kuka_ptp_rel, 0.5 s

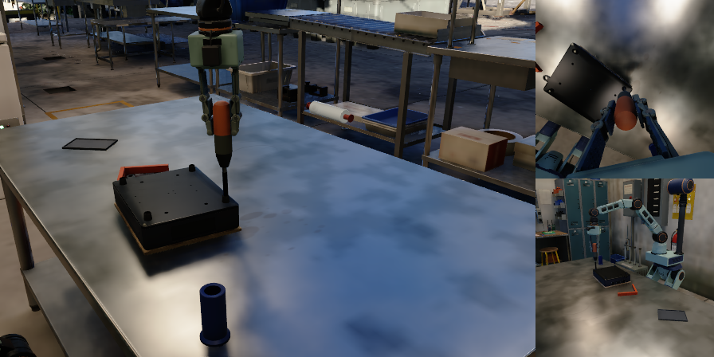R joints 19 35 5 70 -2 73 -59, 602 -152 238, 4 0 -100, 71 -70 3, 36. Torso joints 282. Base. Camera 85 -1018 532, 54 75 -38, 81 -59 -1

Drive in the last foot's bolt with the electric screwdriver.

PTP_REL {A1 0.00, A2 0.09, A3 0.00, A4 0.28, A5 -0.01, A6 -0.37, A7 0.01}
GRIP(27.0)
